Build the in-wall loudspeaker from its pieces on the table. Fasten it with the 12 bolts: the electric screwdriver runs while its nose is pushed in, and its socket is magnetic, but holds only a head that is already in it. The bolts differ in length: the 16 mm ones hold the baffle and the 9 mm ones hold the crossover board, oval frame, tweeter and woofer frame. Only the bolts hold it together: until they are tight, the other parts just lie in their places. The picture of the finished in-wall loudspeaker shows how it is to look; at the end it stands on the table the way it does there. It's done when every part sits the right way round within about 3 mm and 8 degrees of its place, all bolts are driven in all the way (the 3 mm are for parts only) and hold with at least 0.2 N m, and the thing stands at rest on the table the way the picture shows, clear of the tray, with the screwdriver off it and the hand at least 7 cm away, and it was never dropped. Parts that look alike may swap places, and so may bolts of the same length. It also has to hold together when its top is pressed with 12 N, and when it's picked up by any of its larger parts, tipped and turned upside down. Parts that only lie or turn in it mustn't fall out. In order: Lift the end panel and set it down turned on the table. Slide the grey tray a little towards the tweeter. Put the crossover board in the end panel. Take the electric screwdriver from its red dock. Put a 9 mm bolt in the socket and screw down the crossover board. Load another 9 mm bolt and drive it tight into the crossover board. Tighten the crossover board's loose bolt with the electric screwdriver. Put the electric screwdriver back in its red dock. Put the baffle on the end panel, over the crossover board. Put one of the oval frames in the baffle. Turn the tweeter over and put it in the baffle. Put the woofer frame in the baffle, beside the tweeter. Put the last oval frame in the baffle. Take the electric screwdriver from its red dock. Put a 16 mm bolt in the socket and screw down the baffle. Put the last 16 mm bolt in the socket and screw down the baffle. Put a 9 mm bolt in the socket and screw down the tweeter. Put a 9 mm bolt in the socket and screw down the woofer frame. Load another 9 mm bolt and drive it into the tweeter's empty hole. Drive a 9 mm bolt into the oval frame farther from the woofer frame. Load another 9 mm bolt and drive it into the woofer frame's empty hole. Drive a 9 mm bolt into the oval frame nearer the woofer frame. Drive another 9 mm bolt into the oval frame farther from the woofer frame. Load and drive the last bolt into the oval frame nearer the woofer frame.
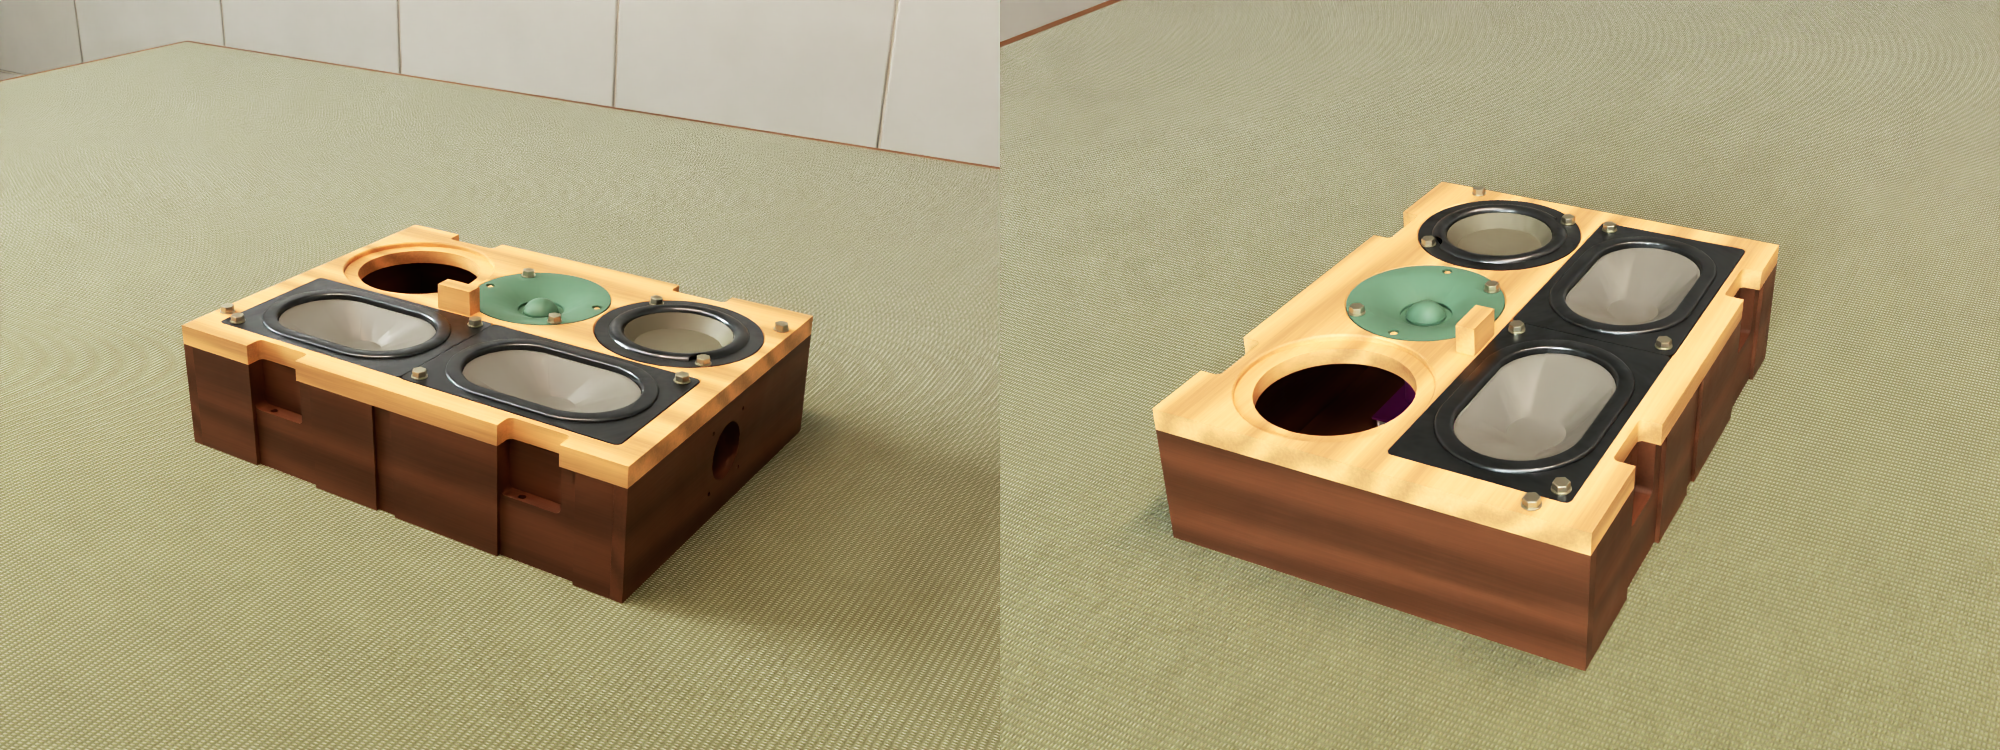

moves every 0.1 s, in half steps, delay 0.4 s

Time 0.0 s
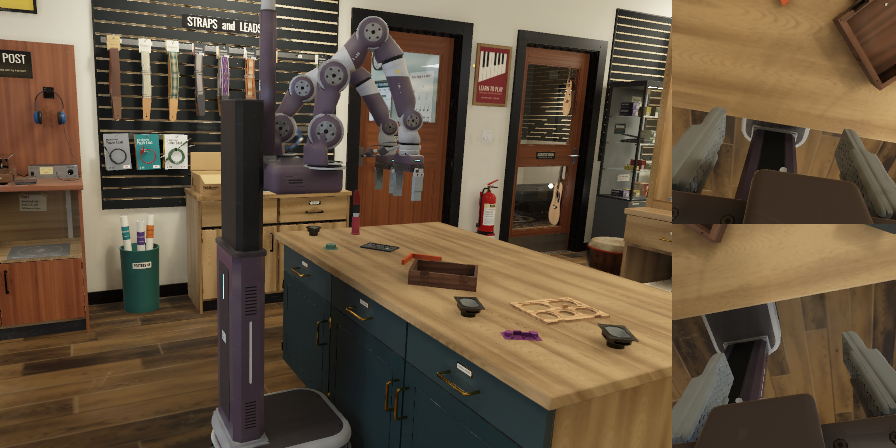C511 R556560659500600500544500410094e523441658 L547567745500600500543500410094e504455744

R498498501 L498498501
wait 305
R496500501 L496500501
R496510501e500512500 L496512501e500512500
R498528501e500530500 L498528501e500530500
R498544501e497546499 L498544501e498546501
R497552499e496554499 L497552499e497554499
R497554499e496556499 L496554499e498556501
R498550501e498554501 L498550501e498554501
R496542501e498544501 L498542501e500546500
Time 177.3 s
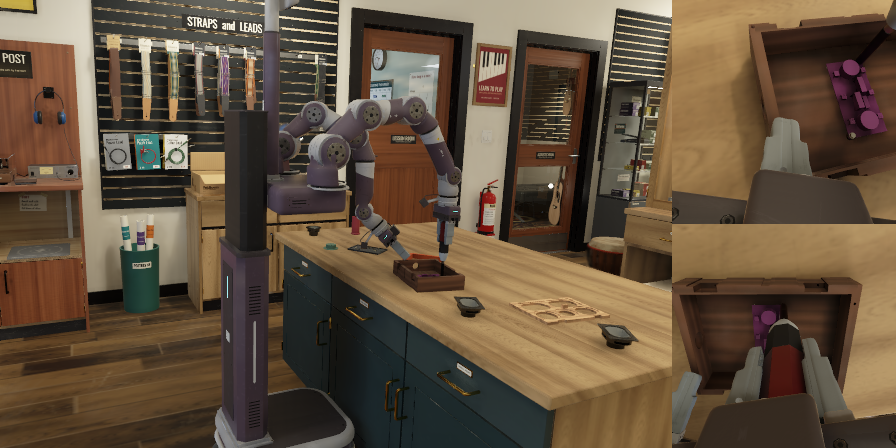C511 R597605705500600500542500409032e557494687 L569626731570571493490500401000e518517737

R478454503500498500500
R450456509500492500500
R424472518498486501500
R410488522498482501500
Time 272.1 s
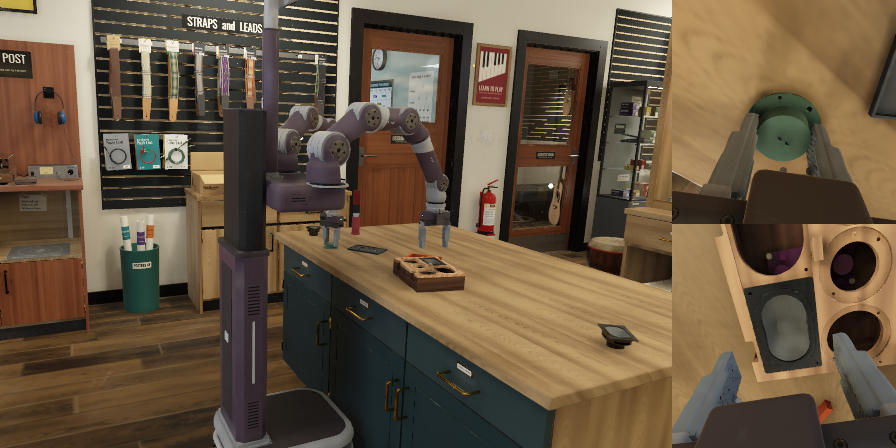C511 R591613722502600500404502473080e554501697 L498637820500600500582500443043e488512803

R521486444507458466500 L569486472522550484500
R498488458509454478500 L568484458513550481500
R471486484513454495500 L562476439499546477500
R449488505518454511500 L551472421485542474500
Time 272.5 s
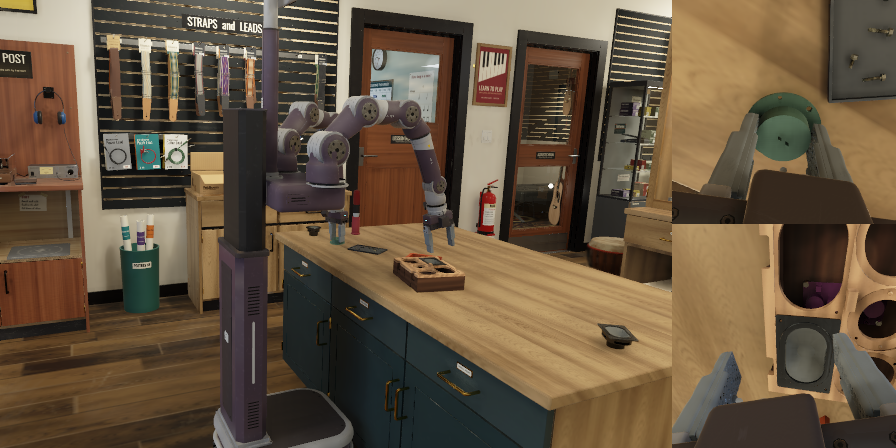C511 R597612712521597511414524456080e554496689 L506631818507599510568502427043e493506798

R434488518524454519500 L540468406471536472500
R427490523527454523500 L530464401462532471500
R426490523532456521500 L525462399457530468500
R427488523535458516500 L523460399459530466500
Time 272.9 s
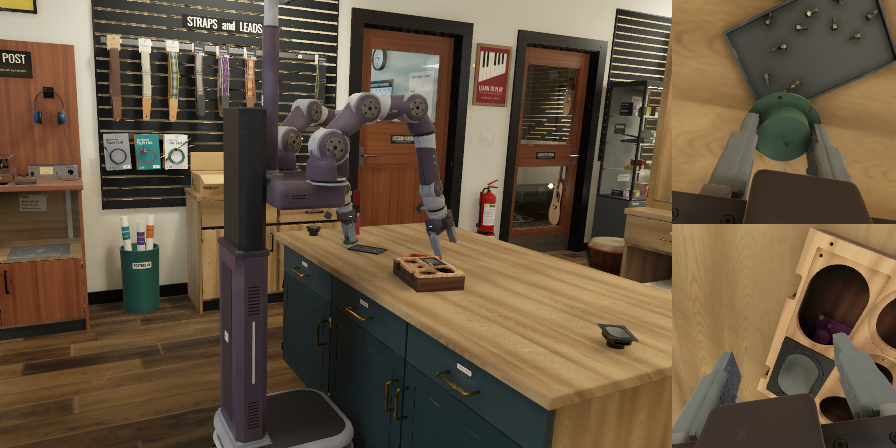C511 R598609705531591527436541434080e558491681 L520628809524596514540503408043e499504793

R427484523540460512500 L523458399462530464500
R431482521544462506500 L522458404464528462500
R436482522547466503500 L521458406466528461500
R439482521549468500500 L520458411467528459500
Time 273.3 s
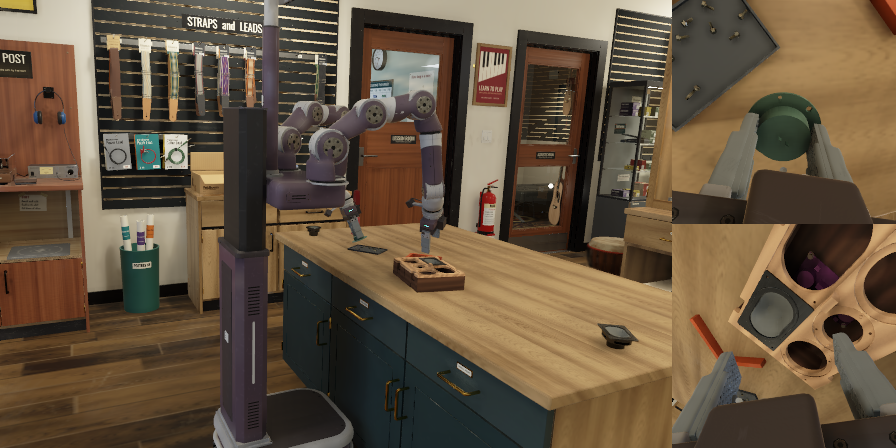C511 R584607709507586550454547425080e563490675 L527621790542589485515477404043e500500795

R441482520549470496500 L519458413469530458500
R443482519551472493500 L518458416469530458500
R445480519552474491500 L516458416469530458500
R444480517552476491500 L513458421469528460500
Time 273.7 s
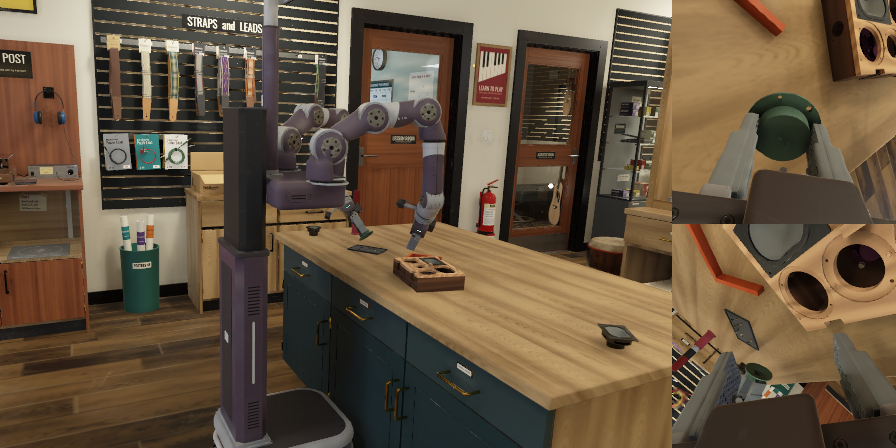C511 R569603714486567572471567432080e567496669 L532613770556569455486453413043e500503797

R448482514552478491500 L510460425472530461500
R451484512549482490500 L508464432473528465500
R457486510543486490500 L508470442475524470500
R465488510535488492500 L505476454479520475500
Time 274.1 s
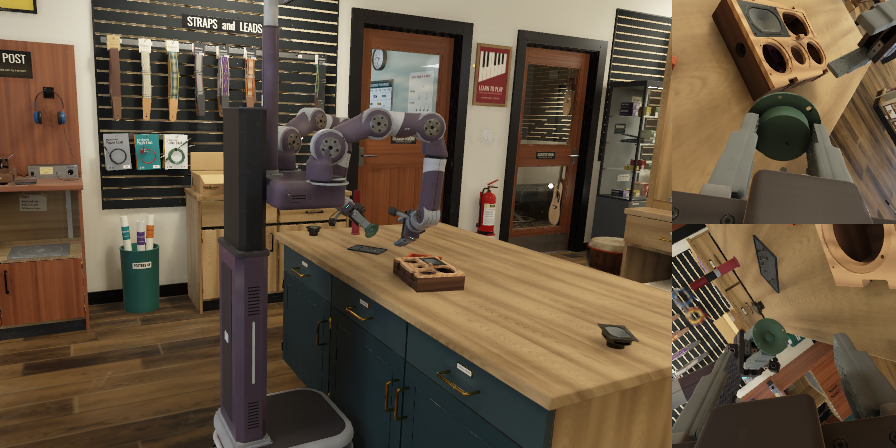C511 R557599718471540587486588455080e570508666 L536604752559539430454444431043e504513796

R475492507526490495500 L502482468483516482500
R482496504516494497500 L499488479490510489500
R490498501508498499500 L499494490496504493500
hold
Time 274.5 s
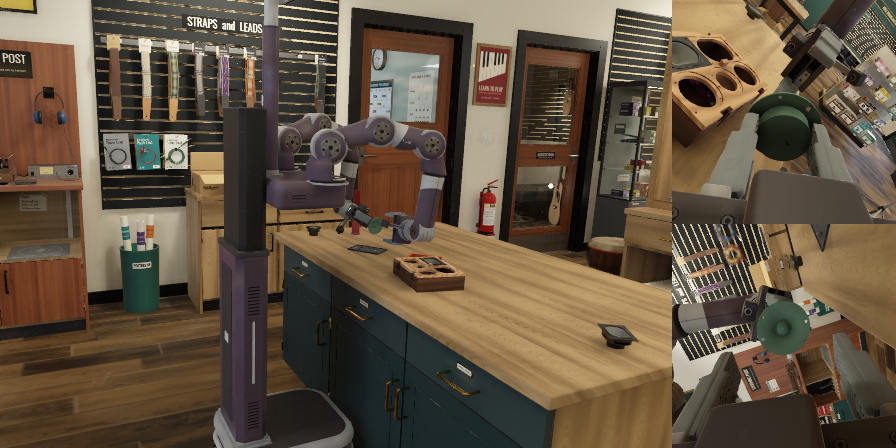C511 R547595721461511591497599487080e571521667 L538597737549511414429447453043e511522789

R498498501500500500500 L498498501
hold
hold
hold
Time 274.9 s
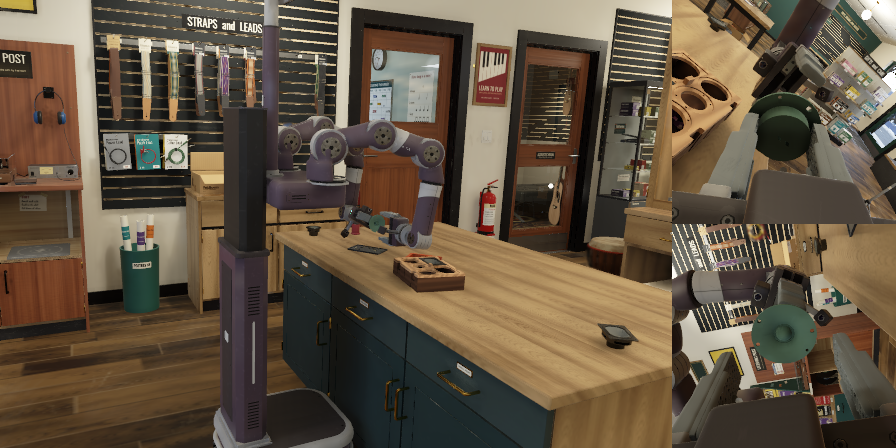C511 R544594722456500590500600500080e570526669 L539594732542500409421451464043e515526786

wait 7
R497498503
R491498511
R487500524
R481500532501500497500
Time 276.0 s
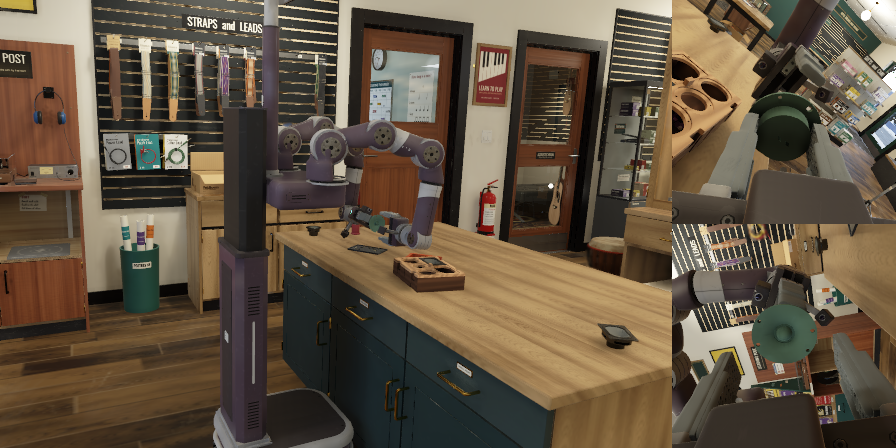C511 R544594722456500590499600500080e570526669 L539594732542500409421451463043e514526786

R480500534
R483498529
R488498521
R493498511
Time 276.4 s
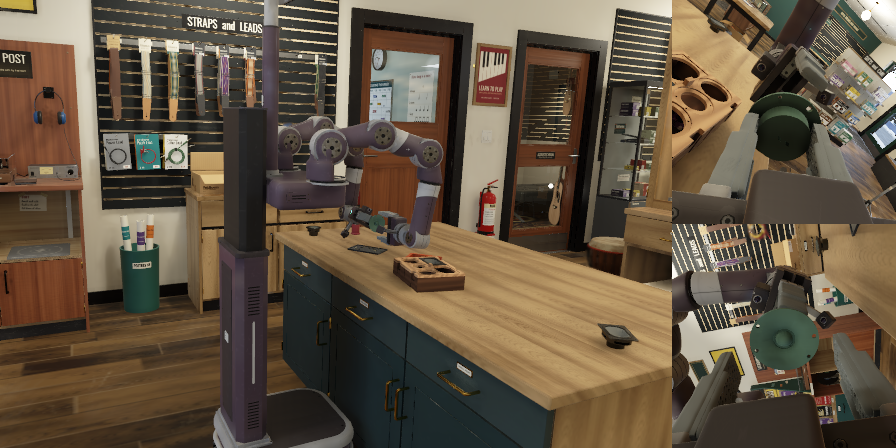C511 R543595725456500590499600500080e570526672 L539594732542500409421451463043e514526786

R497498503
hold
hold
R497498499500498500500
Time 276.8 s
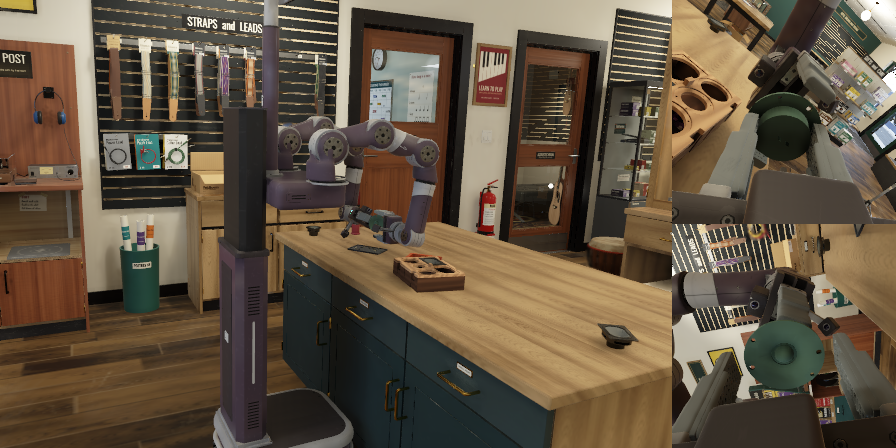C511 R539595731456500590500600500080e568526679 L539594732542499409421451464043e514526786

hold
R498500501500500500500
hold
hold
hold
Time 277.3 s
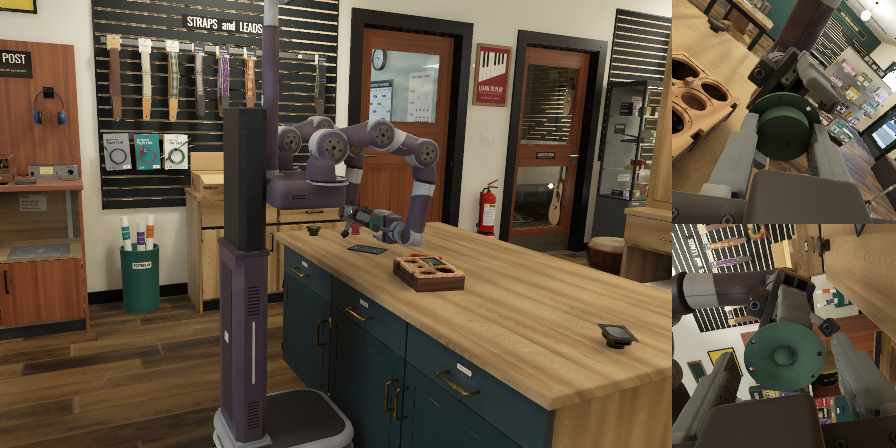C511 R539594731456500590500600500080e568526679 L539594732542500409421451463043e514526786

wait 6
R499498498500500500493
hold
R497498499500500500493
hold
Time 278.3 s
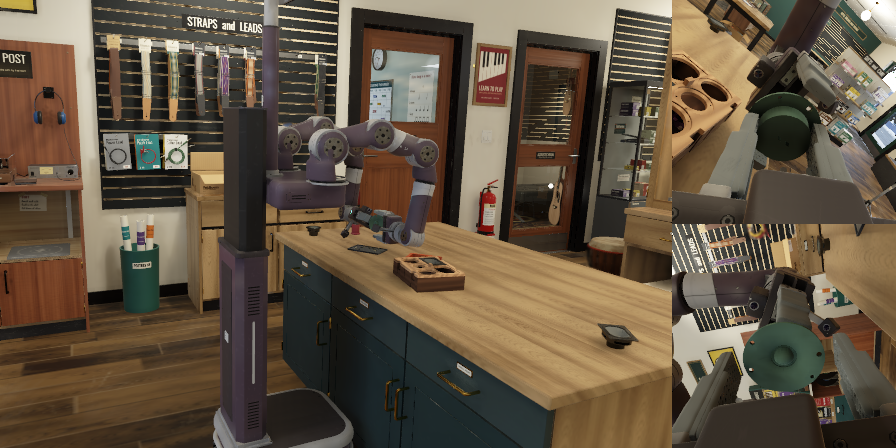C511 R539595732456500590500600500080e568526680 L539594732542500409421451463043e514526786

R497498499500500500493
hold
R498498501500500500493
R498498501500500500504
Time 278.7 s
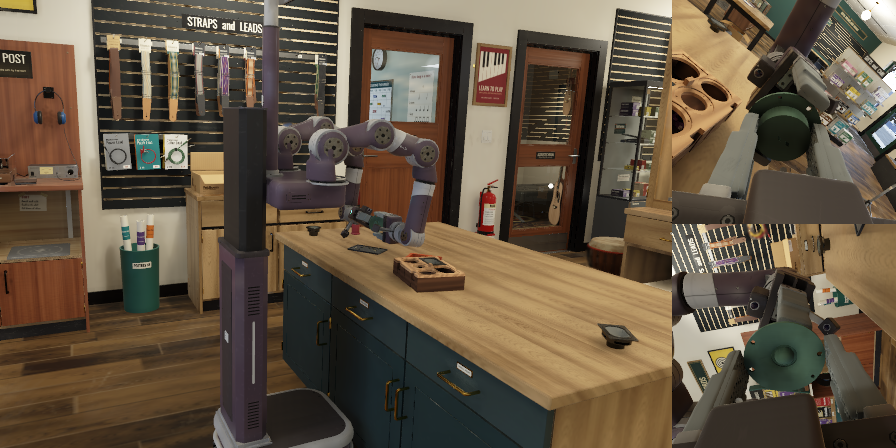C511 R539595731456500590500600500066e568526679 L539594732542500409421451463043e514526786

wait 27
L499498498500500500519
hold
hold
hold
hold
